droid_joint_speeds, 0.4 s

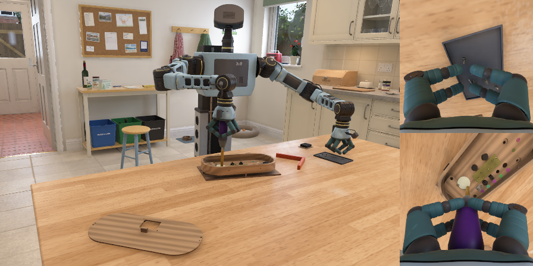R joints 77 42 -78 85 79 -93 2, 536 -220 903, 0 -2 -100, 76 65 -1, 4, tips 19 -10 107, 19 10 107, -19 12 107, -19 -12 107. L joints 42 50 -46 74 61 -84 104, 520 390 779, 2 0 -100, 1 -100 0, 9, tips 19 12 109, 19 -12 109, -19 -12 109, -19 12 109. Torso joints 677. Base. Camera 1621 -702 1228, -91 32 -25, 33 94 2

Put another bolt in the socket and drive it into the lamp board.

[-0.01, -0.01, 0.00, -0.01, -0.01, 0.01, 0.00, 1.00, 0.000, 0.000, 0.000, 0.000, 0.000, 0.000, 0.000, 0.000, 0.000, 0.000, 0.000, 0.000, 0.00, 0.00, 0.00, 0.00, 0.00, 0.00, 0.00, 0.93, 0.000, 0.000, 0.000, 0.000, 0.000, 0.000, 0.000, 0.000, 0.000, 0.000, 0.000, 0.000, 0.000, 0.000, 0.000, 0.000]
